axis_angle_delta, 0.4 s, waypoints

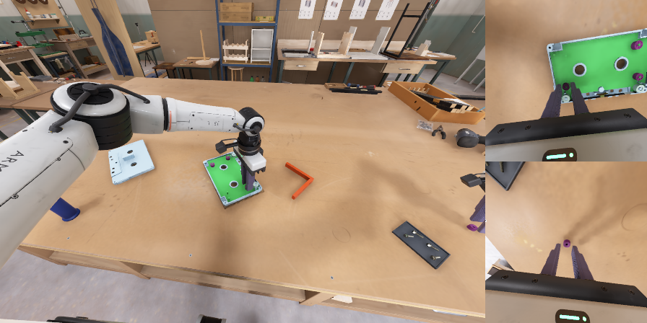R 479 -689 33, -9 -33 -94, 97 -26 0, 29. L 534 43 42, 1 1 -100, 82 57 1, 23. Base. Camera 152 11 514, 72 9 -68, 13 -99 0

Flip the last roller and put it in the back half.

right position: 0.1 -0.1 -1.5; rotation: -0.45 -0.88 0.19 0.1
left position: 0.0 0.0 0.0; rotation: -0.85 -0.27 0.45 0.1
base: 0.0 0.0 0.0
